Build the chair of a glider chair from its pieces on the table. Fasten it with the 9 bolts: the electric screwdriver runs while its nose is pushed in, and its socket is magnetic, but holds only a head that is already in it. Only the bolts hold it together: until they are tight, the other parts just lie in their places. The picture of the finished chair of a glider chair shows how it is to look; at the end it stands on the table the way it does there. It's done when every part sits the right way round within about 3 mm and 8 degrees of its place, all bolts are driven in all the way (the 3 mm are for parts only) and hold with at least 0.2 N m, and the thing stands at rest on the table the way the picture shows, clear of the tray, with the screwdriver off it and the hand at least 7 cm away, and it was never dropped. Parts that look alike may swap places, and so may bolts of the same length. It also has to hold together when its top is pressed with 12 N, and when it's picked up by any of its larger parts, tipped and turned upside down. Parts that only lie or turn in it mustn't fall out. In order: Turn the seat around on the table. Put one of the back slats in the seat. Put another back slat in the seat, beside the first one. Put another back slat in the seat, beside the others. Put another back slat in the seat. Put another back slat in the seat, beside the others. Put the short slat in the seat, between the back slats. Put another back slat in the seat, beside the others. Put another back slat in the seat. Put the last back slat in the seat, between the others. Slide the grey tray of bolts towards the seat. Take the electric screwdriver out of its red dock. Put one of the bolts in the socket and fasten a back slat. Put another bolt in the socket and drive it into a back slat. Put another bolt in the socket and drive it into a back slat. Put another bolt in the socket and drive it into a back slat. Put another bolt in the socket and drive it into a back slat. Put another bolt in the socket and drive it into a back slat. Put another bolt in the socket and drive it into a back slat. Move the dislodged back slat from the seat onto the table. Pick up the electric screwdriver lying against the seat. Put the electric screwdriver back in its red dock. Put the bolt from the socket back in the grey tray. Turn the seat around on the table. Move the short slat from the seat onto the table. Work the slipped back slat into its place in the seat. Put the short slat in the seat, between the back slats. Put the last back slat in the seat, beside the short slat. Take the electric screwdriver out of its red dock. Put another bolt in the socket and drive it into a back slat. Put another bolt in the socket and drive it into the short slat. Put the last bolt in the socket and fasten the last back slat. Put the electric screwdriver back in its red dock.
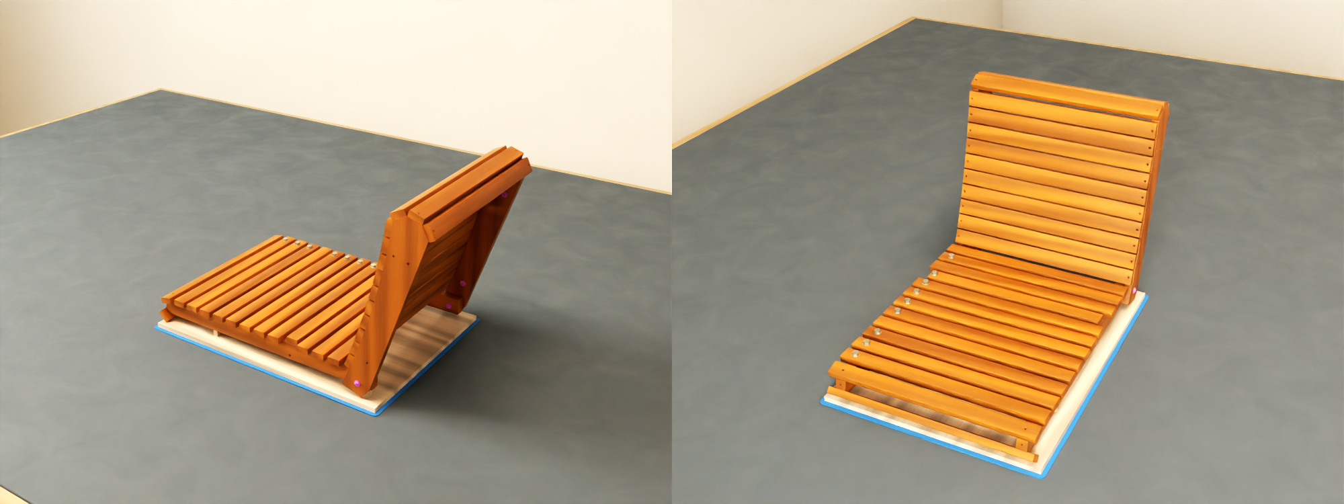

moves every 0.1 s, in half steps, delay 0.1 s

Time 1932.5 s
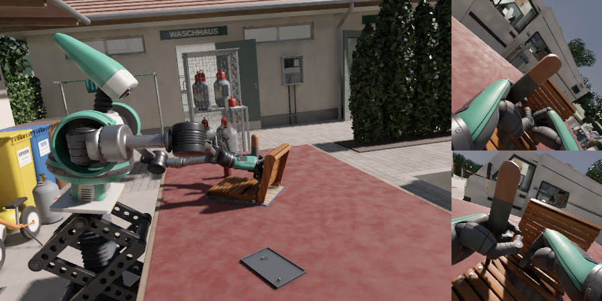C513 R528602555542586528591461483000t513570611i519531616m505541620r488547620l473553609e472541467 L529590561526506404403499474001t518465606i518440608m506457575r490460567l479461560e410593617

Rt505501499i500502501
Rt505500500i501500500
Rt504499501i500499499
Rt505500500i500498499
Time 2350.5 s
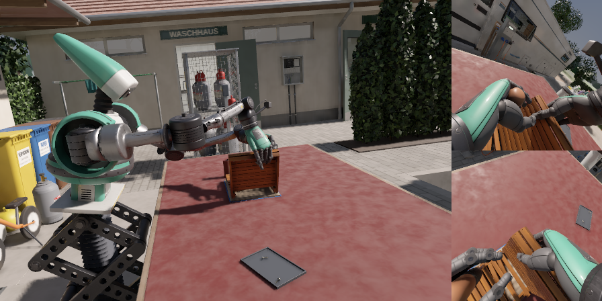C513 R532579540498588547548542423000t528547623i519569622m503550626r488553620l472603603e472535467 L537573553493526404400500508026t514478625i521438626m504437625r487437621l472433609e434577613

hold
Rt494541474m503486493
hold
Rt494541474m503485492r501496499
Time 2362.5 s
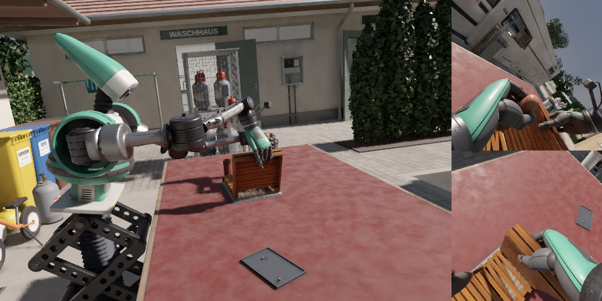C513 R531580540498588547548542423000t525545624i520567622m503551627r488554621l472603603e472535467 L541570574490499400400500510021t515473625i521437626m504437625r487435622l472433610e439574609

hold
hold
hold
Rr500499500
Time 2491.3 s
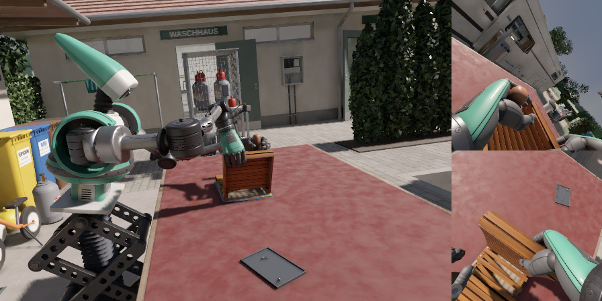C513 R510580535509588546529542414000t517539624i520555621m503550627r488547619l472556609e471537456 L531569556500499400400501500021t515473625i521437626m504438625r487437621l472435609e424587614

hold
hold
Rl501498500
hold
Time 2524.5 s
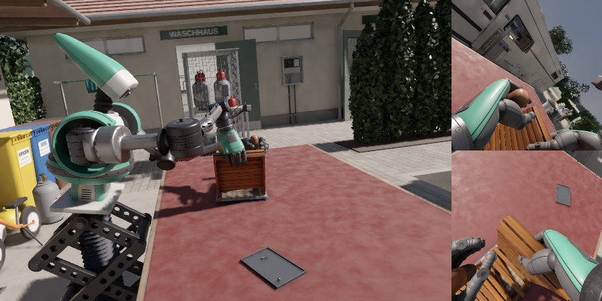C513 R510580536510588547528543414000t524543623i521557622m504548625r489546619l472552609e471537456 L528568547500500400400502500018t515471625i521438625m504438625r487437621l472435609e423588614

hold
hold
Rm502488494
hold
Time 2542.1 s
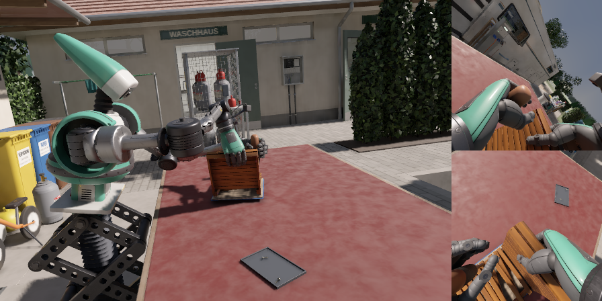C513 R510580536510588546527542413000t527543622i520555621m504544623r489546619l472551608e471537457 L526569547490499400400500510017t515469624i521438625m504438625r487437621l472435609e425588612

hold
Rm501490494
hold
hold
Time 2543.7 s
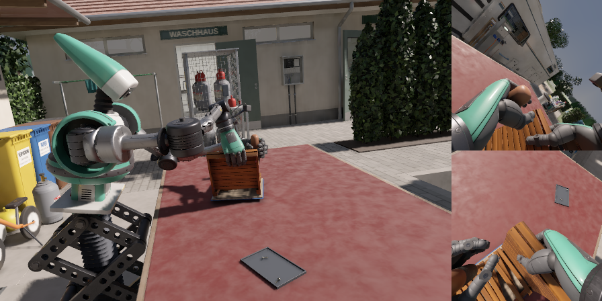C513 R510580536510588546528542414000t527543623i520555621m505545623r489546619l472551608e471537457 L526569547490499400400500510017t515469624i521438625m504438625r487437621l472435609e425587612

hold
hold
hold
hold
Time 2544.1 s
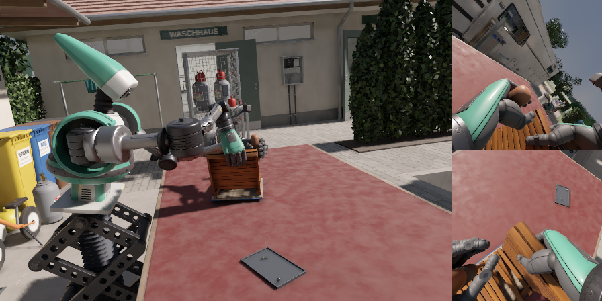C513 R510580536509588546528542414000t527543623i520555621m505545624r489546619l472551608e471537457 L526569547490499400400500510016t515469624i521438625m504438625r487437621l472435609e425588612

hold
hold
hold
Rm500492495
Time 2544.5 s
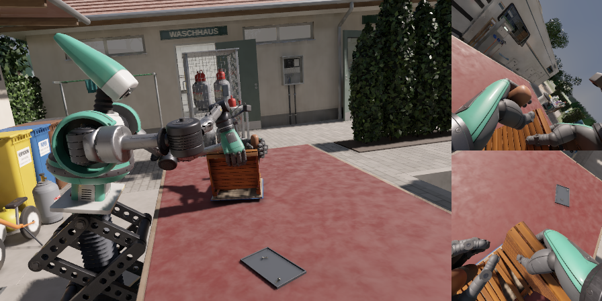C513 R510580536510588546528542414000t527543623i520555621m505545623r489546619l472551608e471537457 L526569547490499400400500510016t515469624i521438625m504438625r487437621l472435609e425588612

Rm500490495
hold
hold
hold
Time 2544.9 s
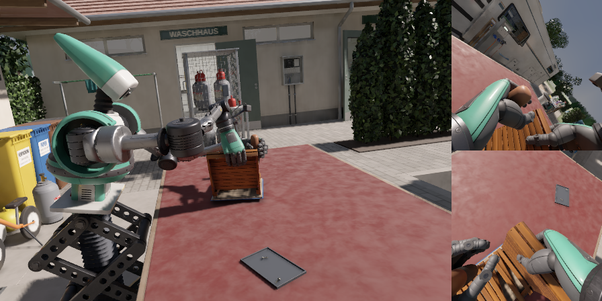C513 R510580536510588546528542414000t527543622i520556621m505545624r489546619l472551608e471537457 L526569547490499400400500510017t515469624i521438625m504438625r487437621l472435609e425588612

hold
Rm501489494
hold
Rm501489494
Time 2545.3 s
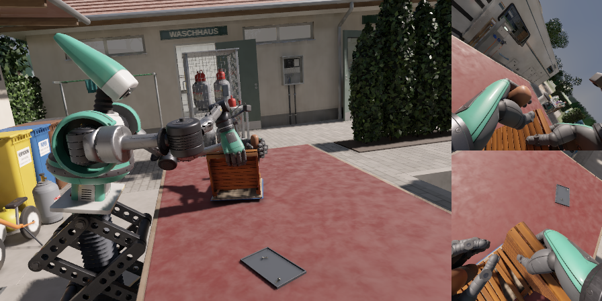C513 R510580536510588546528542414000t527543622i520555621m505545624r489546619l472551608e471537457 L526569547490499400400500510016t515469624i521438625m504438625r487437621l472435609e425588612

hold
Rm502490494
hold
hold
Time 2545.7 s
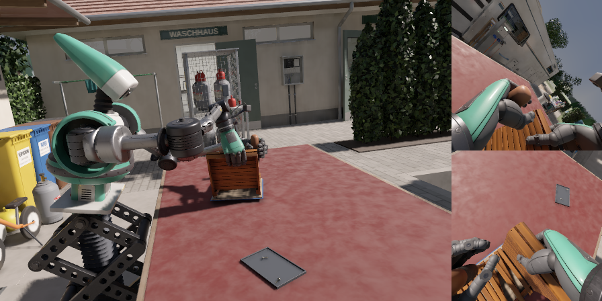C513 R510580536510588546528542414000t527543622i520555621m504545624r489546619l472551608e471537456 L526569547490499400400500510017t515469624i521438625m504438625r487437621l472435609e425588612

hold
hold
Rt495537477
hold
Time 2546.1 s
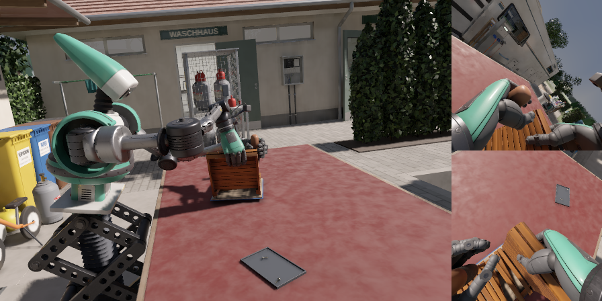C513 R510580536510588546528542414000t527543622i520556621m504545623r489546619l472551608e471537456 L526569547490499400400500510017t515470624i521438625m504438625r487437621l472435609e425588612

hold
hold
hold
hold
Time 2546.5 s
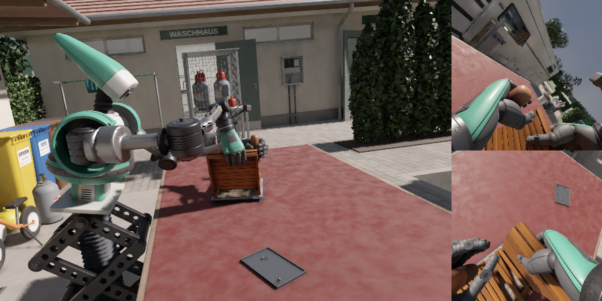C513 R510580536510588546528542414000t527544622i520556621m504545623r489546619l472551608e471537457 L526569547490499400400500510016t515469624i521438625m504438625r487437621l472435609e425588612

hold
hold
hold
hold
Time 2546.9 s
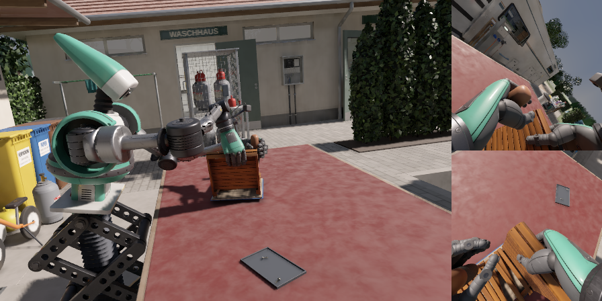C513 R510580536509588546528542414000t527543622i520556621m504545623r489546619l472551608e471537457 L526569547491499400400500509016t515469624i521438625m504438625r487437621l472435609e425588612

hold
hold
hold
hold
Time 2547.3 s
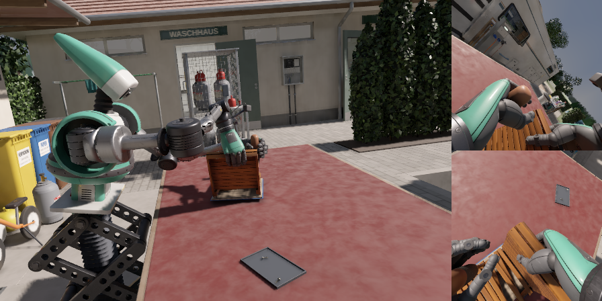C513 R510580536509588546528542414000t527543622i520555621m504545623r489546619l472551608e471537457 L526569547490499400400500510016t515469624i521438625m504438625r487437621l472435609e425588612

hold
hold
hold
hold
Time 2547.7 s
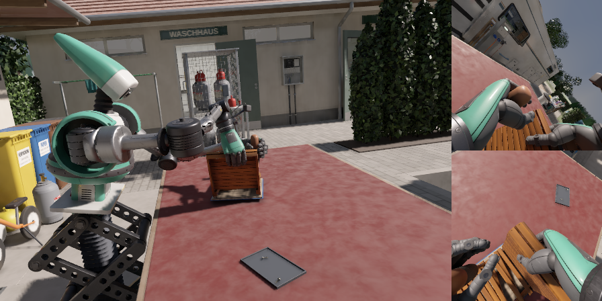C513 R510580536509588546528542414000t527544622i520556621m504545623r489546619l472551608e471537457 L526569547491499400400500509016t515469624i521438625m504438625r487437621l472435609e425588612

hold
hold
Rm501492495
Rt496538476m502491495
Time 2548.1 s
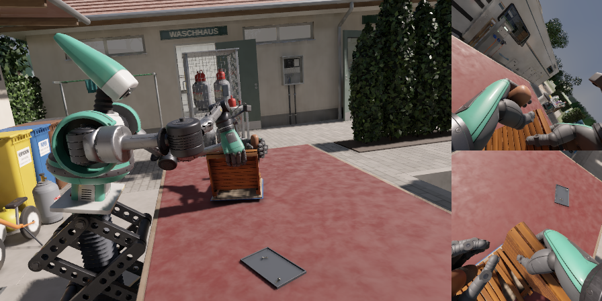C513 R510580536510589545527541413000t527543623i520555621m504544623r489546619l472551608e471537457 L526569547491499400400500509017t515470624i521438625m504438625r487437621l472435609e425588612

hold
hold
Rm502490495
hold
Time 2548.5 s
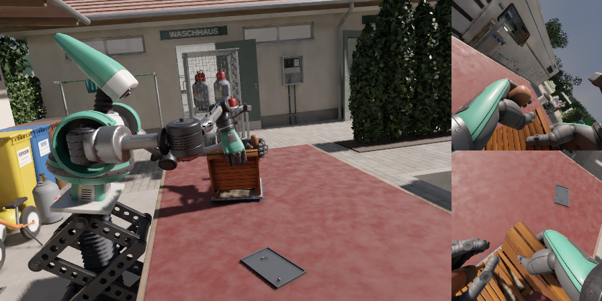C513 R510580536509589545528542413000t526543622i520554621m504545623r489546619l472551608e471537457 L526569547490499400400501510018t515470624i521438625m504438625r487437621l472435609e425588612

Rm502494496
Rm502490495
hold
Rt496537477
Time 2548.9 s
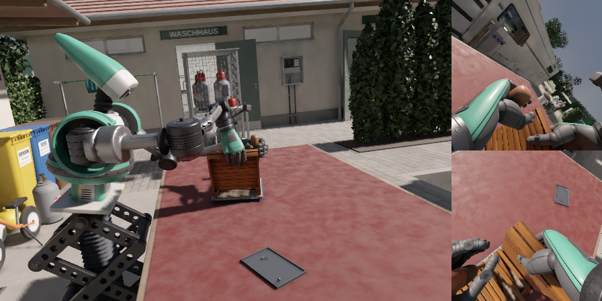C513 R510580536510588546528542414000t527543622i520555621m503545623r488546619l472551608e471537457 L526569547490499400400501510017t515470624i521438625m504438625r487437621l472435609e425588612

Rm502492495
Rm502489494 L500500500
hold
hold
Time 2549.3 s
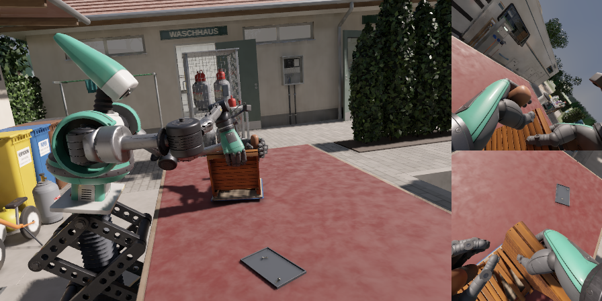C513 R510580536510588547528543414000t527543622i520556621m503546624r488546619l472551608e471537456 L526569547490499400400500510017t515470624i521438625m504438625r487437621l472435609e425588612

hold
Rm502492494
Rm502491493
Rm502490494
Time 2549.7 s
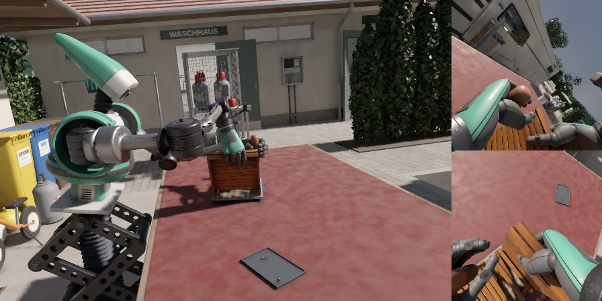C513 R510580536510588547528543414000t527543622i520556621m503546624r488546619l472551608e471537456 L526569547490499400400501510018t515471624i521438625m504438625r487437621l472435609e425587612

Rm503489495
Rm502491495
Rm501488494
hold
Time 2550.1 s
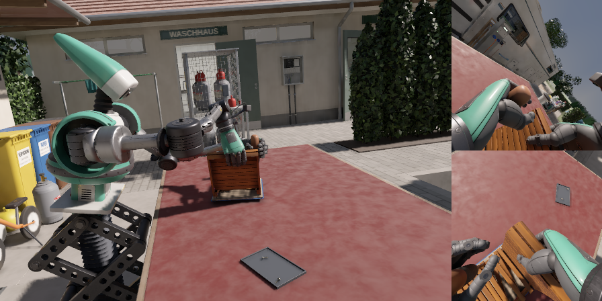C513 R510580536509588547528543414000t527544622i520556621m503546624r489546619l472551608e471537456 L526569547490499400400501510017t515470624i521438625m504438625r487437621l472435609e425588612

hold
R499500502m501491494
R498502499
R498506496498500499500m501489494
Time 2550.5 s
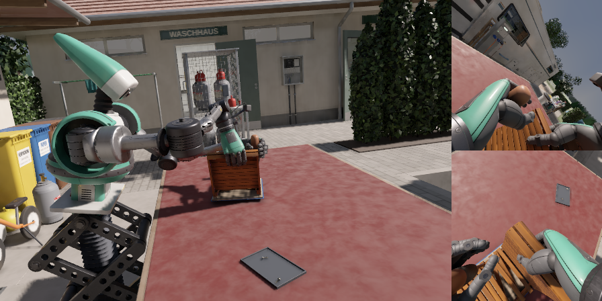C513 R510580536509588547528543414000t527543622i520556621m504546624r489546619l472551608e471537456 L526569547490499400400501510017t515470624i521438625m504438625r487437621l472435609e425587612

R497510493501500498500m502493496
R498512492m502490495
R499512494501498498500m501491495
R499508497m501489495
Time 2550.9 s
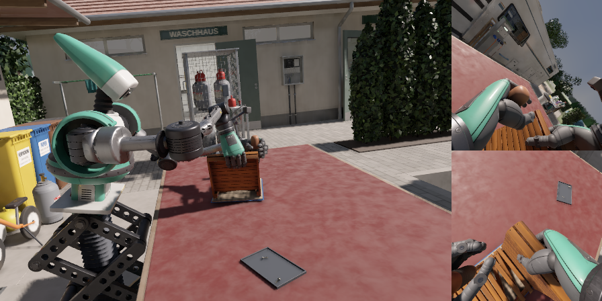C513 R510582534510587549528545415000t527543622i520556621m504546623r489546619l472551608e471539454 L526569547491499400400500509018t515470624i521438625m504438625r487437621l472435609e425588612

R497506501m500493496
R496502502498496499500m500489495
Rm501491496
Rt496538476m501490496
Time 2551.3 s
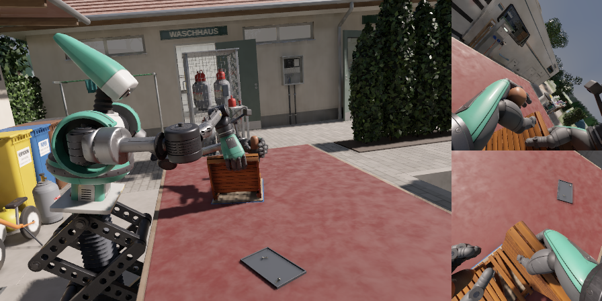C513 R510584533511586550527546416000t527543622i520555621m504545622r489546619l472551608e471540452 L526569547491500400400501509027t514480625i521438625m504438625r487437621l472435609e425587612

hold
Rt496537477m502490495
Rm501491496
R499498504
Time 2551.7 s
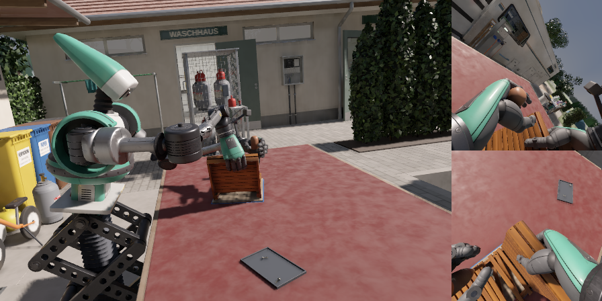C513 R510584533510586549527545415000t527542623i520553620m504544623r489545619l472551608e471540452 L526569547491500400400501509026t514479625i521438625m504438625r487437621l472435609e425587612

hold
Rt496539476i500490497
hold
hold
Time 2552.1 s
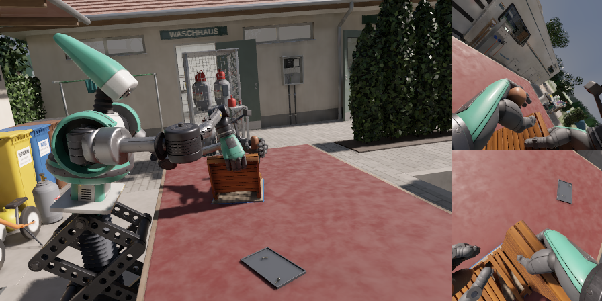C513 R510584533510586549527545415000t527542623i521554620m504544623r489545619l472551608e471540452 L526569547491500400400500509025t514478625i521438625m504438625r487437621l472435609e425587612

R499498504501496498500t496540475m501493496
Rt496538476m501490495
Rm501491496
hold
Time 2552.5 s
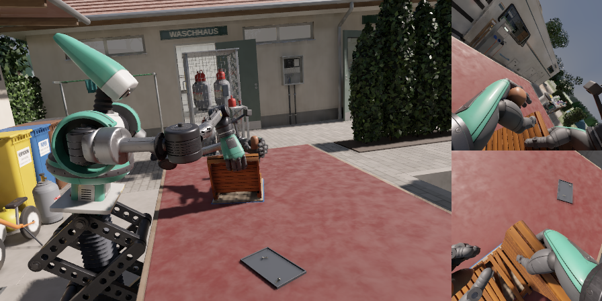C513 R510584533510586550527546415000t527543623i521554621m504544622r489545619l472551608e471540452 L526569547491500400400500509025t514478625i521438625m504438625r487437621l472435609e425587612

Rm501490495
hold
Rm501491496
hold
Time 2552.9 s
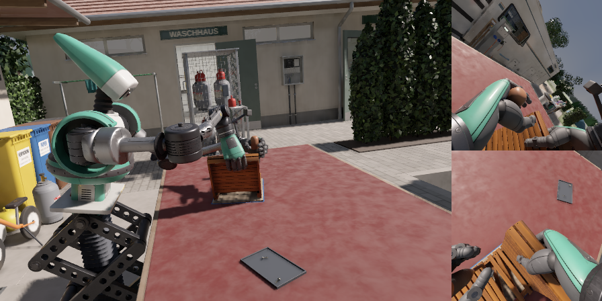C513 R510584533510586550527546415000t527541623i521554621m504544623r489545619l472551608e471540452 L526569547491500400400501509024t514477625i521438625m504438625r487437621l472435609e425587612

Rm501493496
Rm501491495
hold
hold
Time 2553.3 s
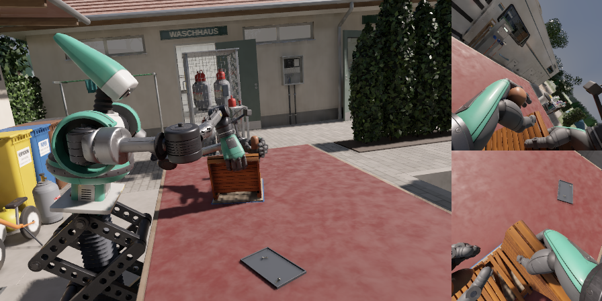C513 R510584533510586550528546416000t526542623i521554620m505545622r489546619l472551608e471540452 L526569547491500400400501509025t514478625i521438625m504438625r487437621l472435609e425587612

Rm501490496
hold
hold
hold
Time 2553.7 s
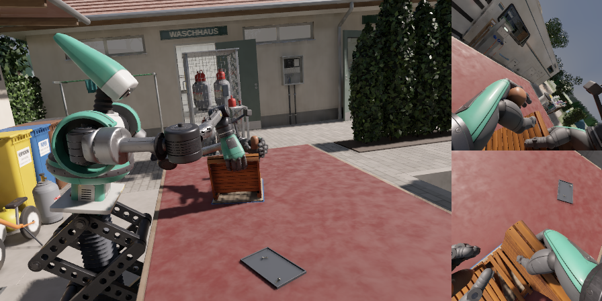C513 R510584533510586550528546415000t526542623i521553620m504544622r489546619l472551608e471540452 L526569547491500400400501509025t514478625i521438625m504438625r487437621l472435609e425587612

hold
hold
R499498504
hold
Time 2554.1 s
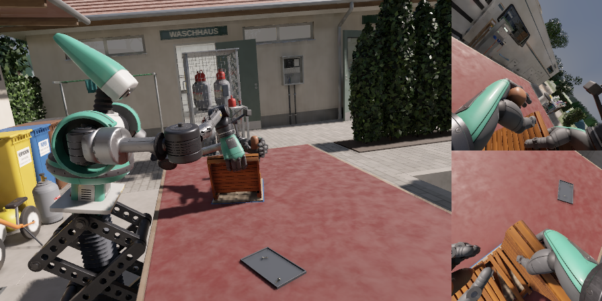C513 R510584533510586550528546415000t526541623i521554620m504544622r488546619l472551608e471540452 L526569547491500400400501509026t514479625i521438625m504438625r487437621l472435609e425587612

hold
hold
Rm501494496
Rm502491496
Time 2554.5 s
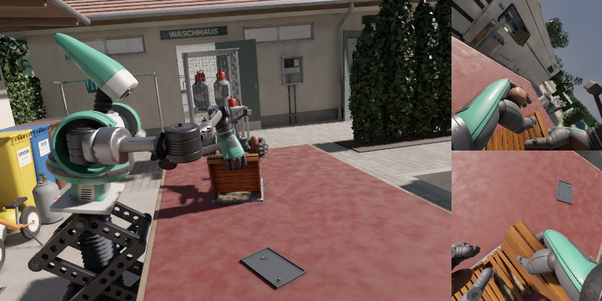C513 R510584533510586549528545415000t526542623i521554621m504544623r488546619l472551608e471540452 L526569547491500400400501509028t514480625i521438625m504438625r487437621l472435609e425587612

hold
hold
Rm501493496
Rm502491495
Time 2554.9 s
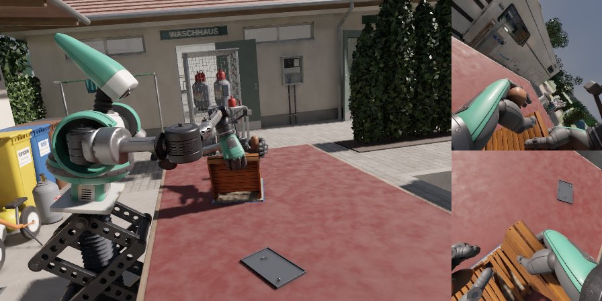C513 R510584533510586550528546415000t526542623i521554621m504544623r488546619l472551608e471540452 L526569547491500400400501509026t514479625i521438625m504438625r487437621l472435609e425587612

hold
hold
hold
hold
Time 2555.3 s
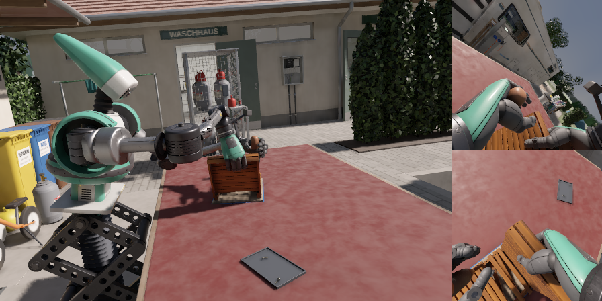C513 R510584533510586550527546415000t526541623i521554620m504544622r489546619l472551608e471540452 L526569547491500400400500509026t514479625i521438625m504438625r487437621l472435609e425587612

hold
hold
hold
hold
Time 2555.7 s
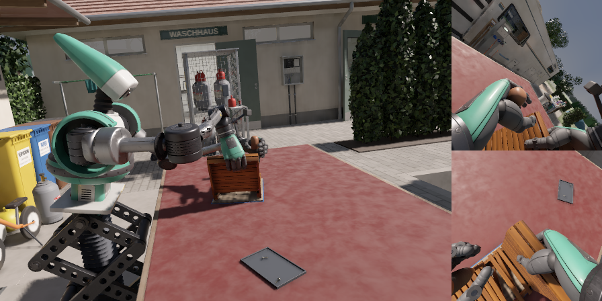C513 R510584533510586550528546416000t526541623i521553620m504544622r488546619l472551608e471540452 L526569547491500400400501509026t514479625i521438625m504438625r487437621l472435609e425587612

hold
hold
hold
hold
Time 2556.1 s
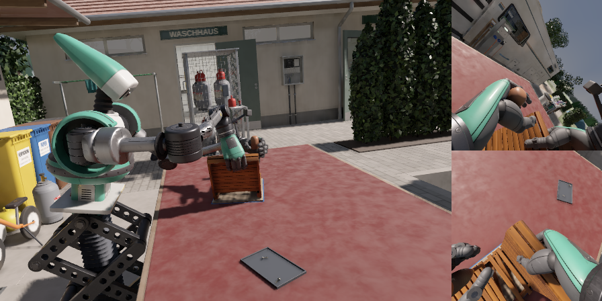C513 R510584533510586549527545415000t526541623i521554620m504544622r488547619l472551608e471540452 L526569547491500400400501509026t514479625i521438625m504438625r487437621l472435609e425587612

hold
hold
hold
hold
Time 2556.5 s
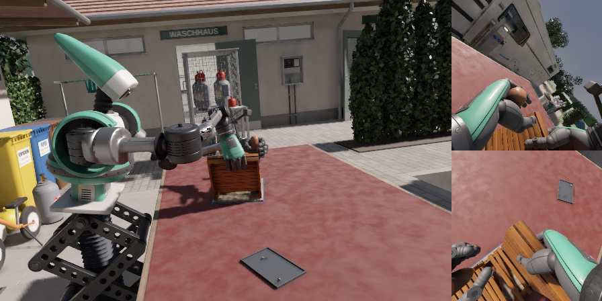C513 R510584533510586550528546416000t526541623i521554620m504544622r488547619l472551608e471540452 L526569547491500400400501509026t514479625i521438625m504438625r487437621l472435609e425587612

hold
hold
hold
hold
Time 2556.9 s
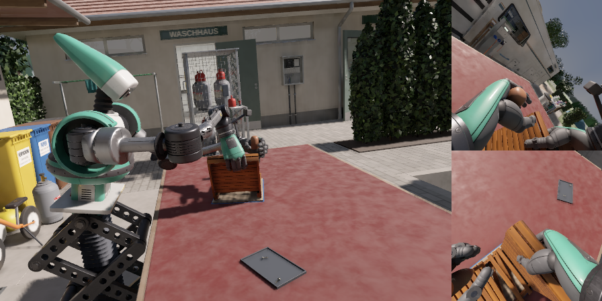C513 R510584533510586550528546416000t527541623i521554621m504544622r488547619l472551608e471540452 L526569548491500400400501509026t514479625i521438625m504438625r487437621l472435609e425587612

hold
hold
hold
hold
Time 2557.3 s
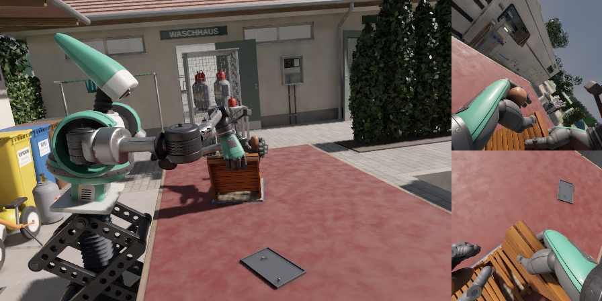C513 R510584533510586550528546416000t526541623i521554620m504544622r488546619l472551608e471540452 L526569548491500400400501509025t515478625i521438625m504438625r487437621l472435609e425587612

hold
hold
hold
hold
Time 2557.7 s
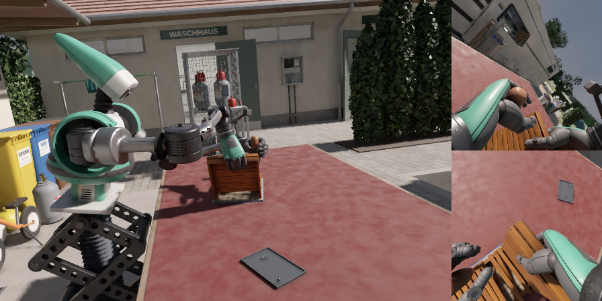C513 R510584533510586550528546416000t527541623i521554620m504544622r488546619l472551608e471540452 L526569548491500400400501509027t514480625i521438625m504438625r487437621l472435609e425587612

hold
Rm501493496
Rm502491496
hold
